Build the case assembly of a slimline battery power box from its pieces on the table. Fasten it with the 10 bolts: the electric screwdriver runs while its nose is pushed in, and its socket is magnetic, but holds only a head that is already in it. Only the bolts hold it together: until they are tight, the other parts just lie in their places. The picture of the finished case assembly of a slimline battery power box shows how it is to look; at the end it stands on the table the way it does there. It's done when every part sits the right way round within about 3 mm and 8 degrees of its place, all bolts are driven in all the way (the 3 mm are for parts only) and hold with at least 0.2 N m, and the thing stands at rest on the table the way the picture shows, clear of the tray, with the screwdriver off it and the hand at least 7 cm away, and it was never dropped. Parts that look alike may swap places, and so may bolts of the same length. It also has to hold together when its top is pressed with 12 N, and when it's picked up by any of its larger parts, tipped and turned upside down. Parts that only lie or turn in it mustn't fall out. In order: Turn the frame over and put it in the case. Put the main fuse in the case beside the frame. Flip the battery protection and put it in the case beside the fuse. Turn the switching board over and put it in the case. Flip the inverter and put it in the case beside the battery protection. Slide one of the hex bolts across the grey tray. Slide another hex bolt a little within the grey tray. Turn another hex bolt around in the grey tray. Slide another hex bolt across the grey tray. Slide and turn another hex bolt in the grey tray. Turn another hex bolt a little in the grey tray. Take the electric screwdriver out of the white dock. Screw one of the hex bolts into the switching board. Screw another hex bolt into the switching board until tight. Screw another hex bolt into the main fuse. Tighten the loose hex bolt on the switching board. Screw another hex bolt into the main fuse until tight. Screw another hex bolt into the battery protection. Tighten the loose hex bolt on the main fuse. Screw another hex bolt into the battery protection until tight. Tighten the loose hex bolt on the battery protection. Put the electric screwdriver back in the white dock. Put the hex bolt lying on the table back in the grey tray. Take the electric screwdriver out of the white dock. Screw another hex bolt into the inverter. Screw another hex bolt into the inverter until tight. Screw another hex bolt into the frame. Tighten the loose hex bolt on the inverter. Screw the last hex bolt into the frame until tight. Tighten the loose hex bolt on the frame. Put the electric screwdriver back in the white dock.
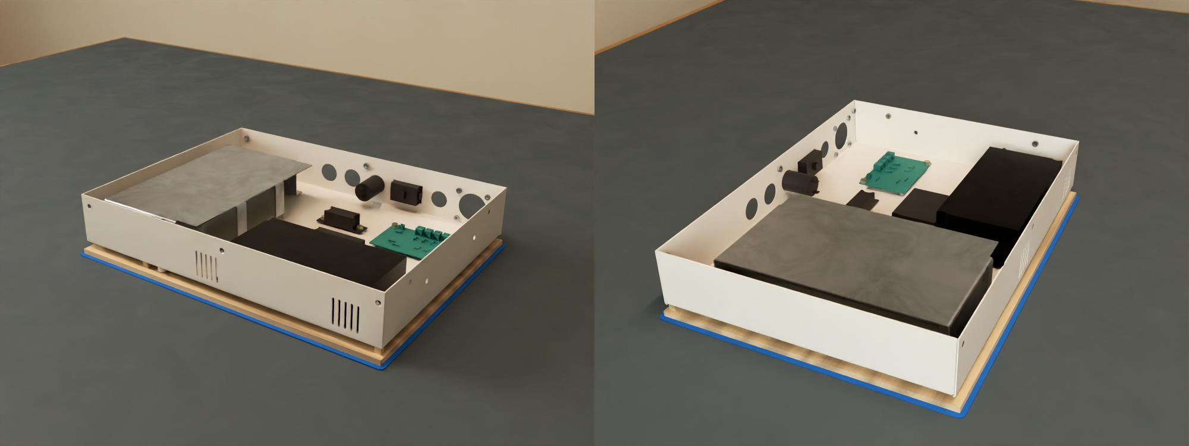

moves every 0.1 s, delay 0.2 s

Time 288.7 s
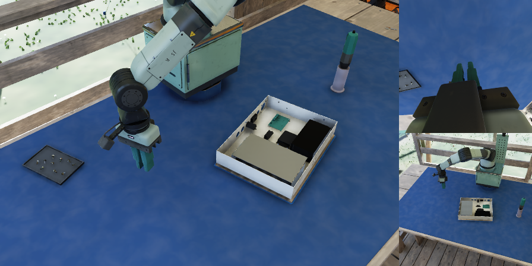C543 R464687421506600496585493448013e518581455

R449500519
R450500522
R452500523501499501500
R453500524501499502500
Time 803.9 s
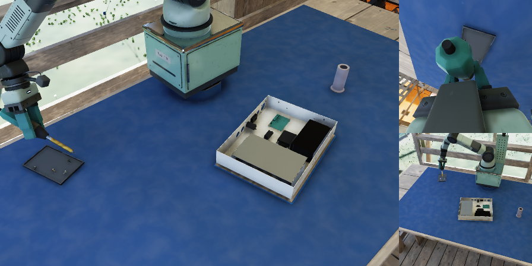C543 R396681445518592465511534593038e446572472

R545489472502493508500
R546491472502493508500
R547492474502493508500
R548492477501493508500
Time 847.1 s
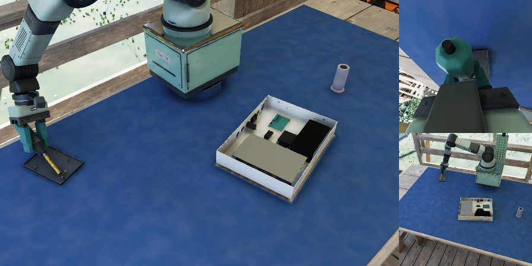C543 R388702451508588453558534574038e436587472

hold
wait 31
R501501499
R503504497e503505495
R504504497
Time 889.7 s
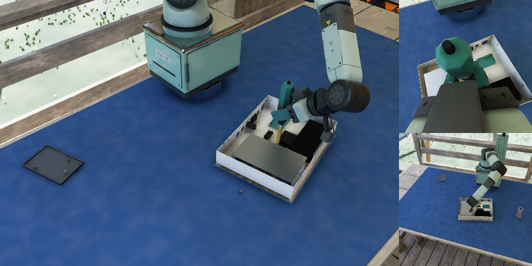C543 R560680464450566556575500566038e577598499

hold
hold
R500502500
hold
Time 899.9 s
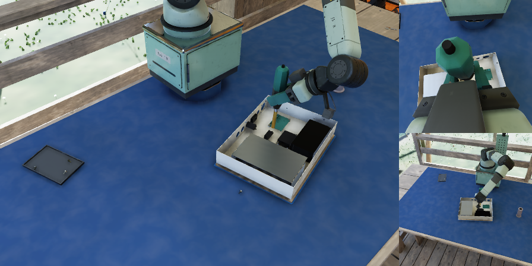C543 R557675475439566543557499582038e580589515

hold
R500499500
hold
hold
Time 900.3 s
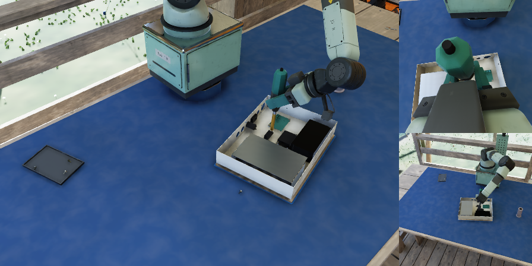C543 R557677475438566542555499583038e581590515

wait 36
R500501499
R500502498
hold
R500501500
R500502500
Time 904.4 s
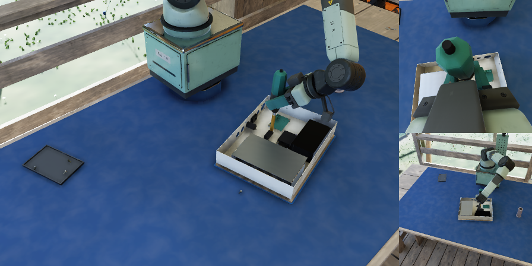C543 R557678474438566542555499583038e581591515

R500502500
hold
hold
hold
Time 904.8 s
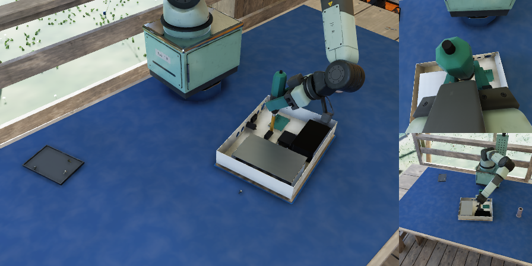C543 R556679475438566542555499583038e581592515

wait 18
R501501500
R501503500
R500503500
R500503500
R500503500
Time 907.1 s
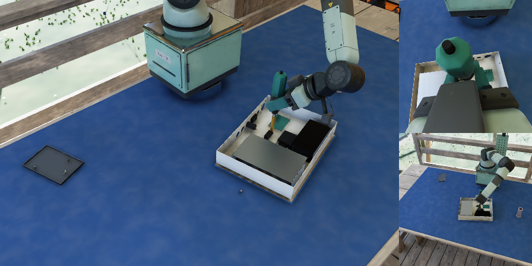C543 R557680474438566542555499583038e581592514

R500503500
hold
R500503500500500500500
hold
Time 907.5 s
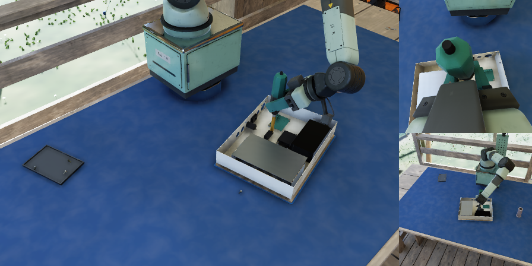C543 R557680474437566542555500583038e581593514

R500503500
hold
hold
hold
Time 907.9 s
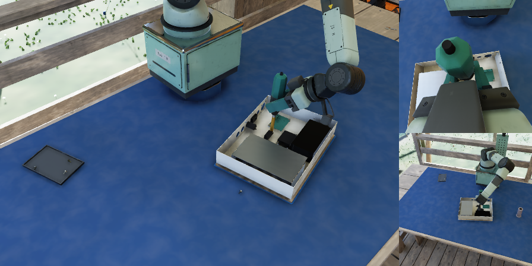C543 R557680474437566542555499584038e581593514

R500502500
hold
R500503500
hold
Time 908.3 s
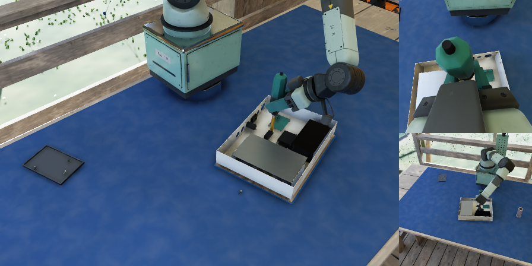C543 R557680474437566542555499583038e581593514

hold
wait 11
R500500500
R500498500
R500495500
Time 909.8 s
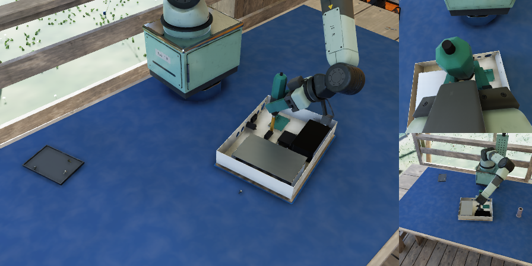C543 R557680474437566542555499583038e581593514

R500493500
R500489500
R500489500
R501493500
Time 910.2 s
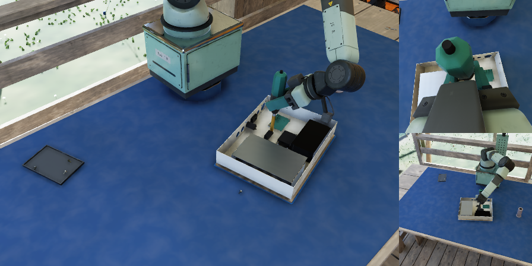C543 R557678474438566542555500583038e581591515

hold
R500499500
hold
hold
hold
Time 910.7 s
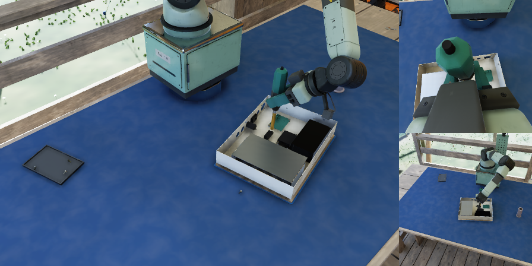C543 R557676475438566542555500583038e580590515

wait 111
R500498500
R500497501
R502493501500498500500
R505486501500495500500
R512482503500491500500
R522484507500487500500
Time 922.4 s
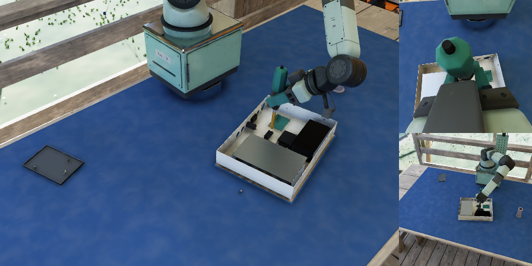C543 R557674475437566540553500584038e580588517

R530489510500483501500
R534491512500482501500
R535492514500482500500
R535493516500481500500
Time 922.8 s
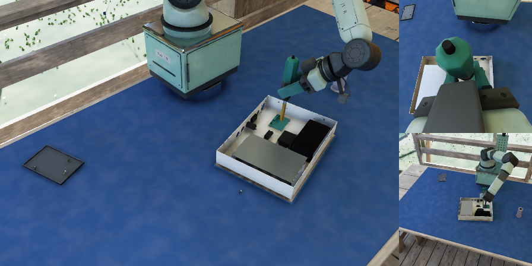C543 R567669478430566526535500594038e581586527

R535493518500481500500e502504529
R534493518500482500500
R534493519500482500500
R533493522500481500500
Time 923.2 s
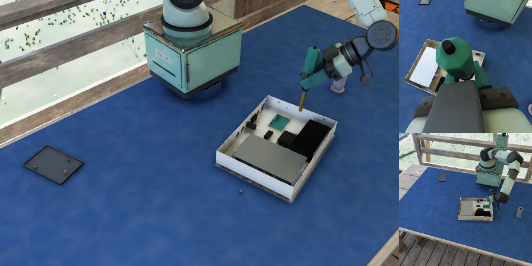C543 R582666485425566506508500600038e582587539

R531493524500481500500
R532493525500481500500
R530493525500482500500
R529493528500482500500
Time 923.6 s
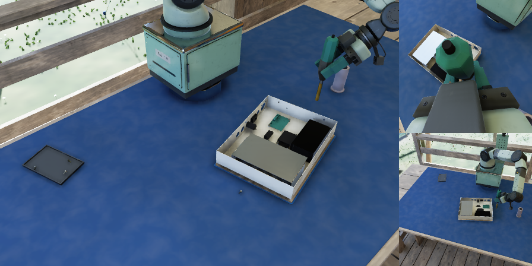C543 R596663494427566485480500598038e581588549

R528493529500481500500
R526493530500481500500
R524492530500482500500
R524492530500482500500
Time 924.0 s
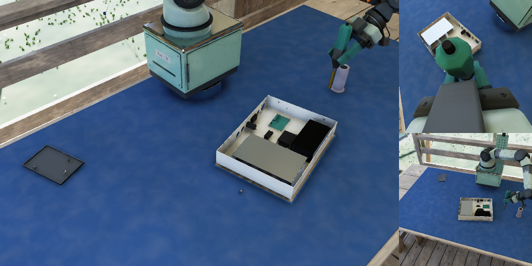C543 R608660506433566465454500589038e579588560

R525493532500481500500
R524494533500481500500
R521495532500482500500
R518495528500485500500
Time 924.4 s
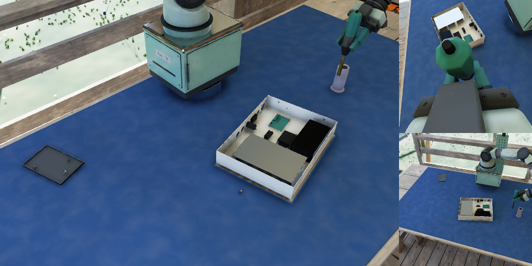C543 R618657519445566449432500573038e576589569

R514498523500488500500
R509504514500492500500
R505507508500495500500
R502504503
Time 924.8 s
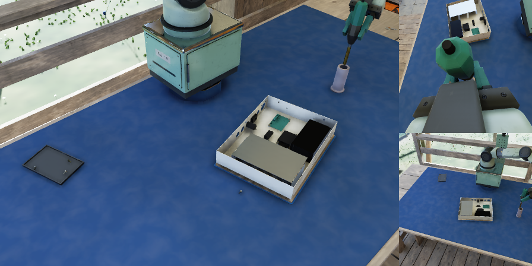C543 R625656530457566439418500557038e574590575

hold
hold
hold
hold
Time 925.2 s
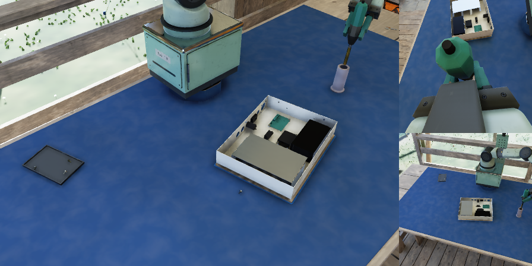C543 R626658531459566438417500555038e574591575

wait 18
R500501500
R499507500
R499515499
R500524500
R500530500
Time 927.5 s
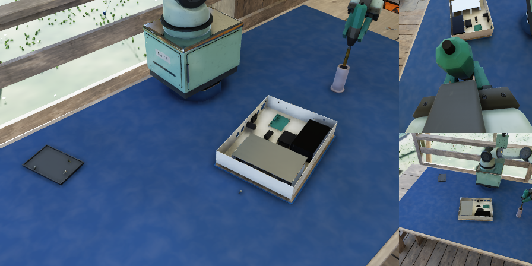C543 R626662531459566438417500555038e575593575

R499535500
R500534499
R500527499
R501519500
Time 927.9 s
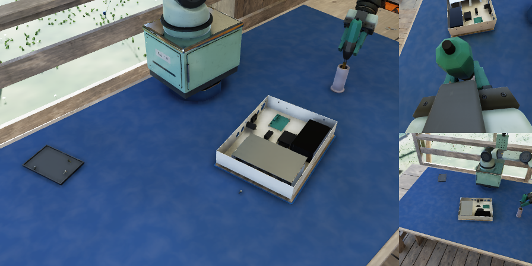C543 R625676531458566437417500555038e577601575

R501513501
R500508501
R500503500
R500501500
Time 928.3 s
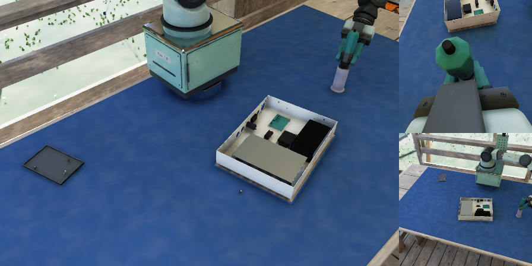C543 R626682531458566438417500555038e578606574

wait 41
R500500500500500500518
hold
hold
hold
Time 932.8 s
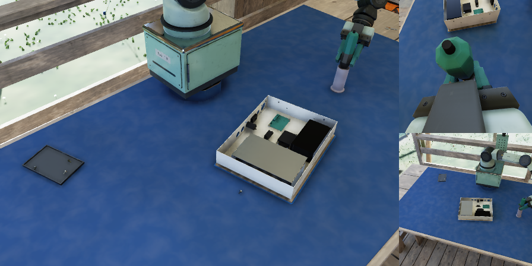C543 R626683531458566438417500555042e578606574

hold
R503498504
R507495509
R511490516
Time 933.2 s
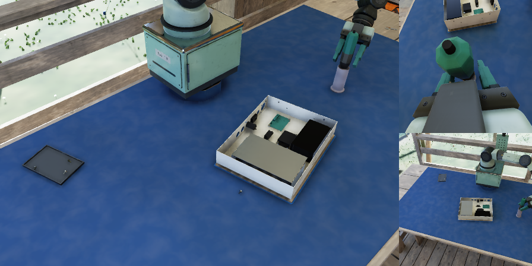C543 R626682532458566438417500555056e578606574

R514486521
R511481516
R504475506
R499463500501499500500
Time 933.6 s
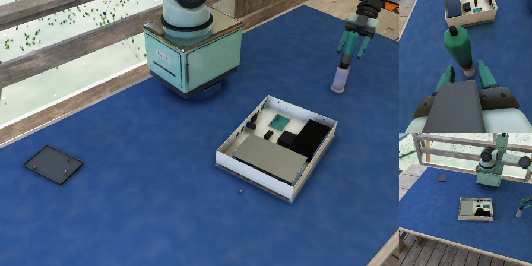C543 R631676539458566438417500555056e579609572

R498453497501497499500
R496449488503493498500
R493453478505489497500
R488468466506487497500e475444505
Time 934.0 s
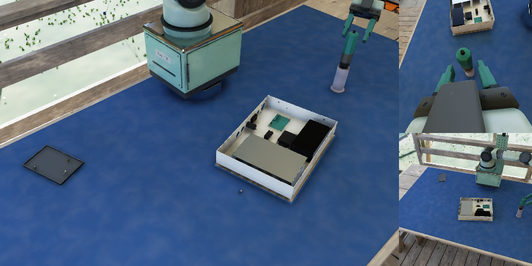C543 R630658537463568437414500551056e575593575

R483483457506486497460
R479494453506487498460
R478499453506487498460
R477501454506487498500
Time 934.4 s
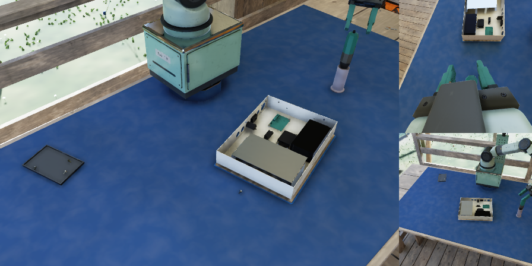C543 R623649520478575438406500533038e565571575

R476501455506487498500
R475501455506488499500
R472501454506487499500
R471500455507487500500
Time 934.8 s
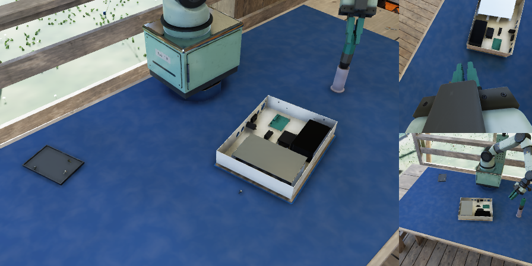C543 R613650500491581442401500515013e559557566

R470500454507487500500
R470500456506488500500
R468500455506488500500
R468500458506488500500
